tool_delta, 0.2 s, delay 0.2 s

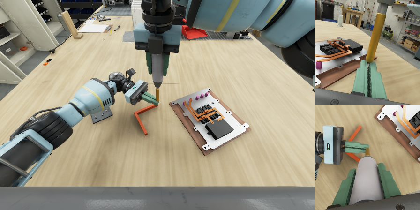R 1 227 316, 0 100 0, 99 0 -16, 36. L -7 387 320, 86 8 -50, -50 1 -87, 3. Base. Head 0 52. Camera 503, 0 79 61, 100 0 0

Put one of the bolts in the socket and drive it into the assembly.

R500500503500500500484 L502500501500509500497 B500500500
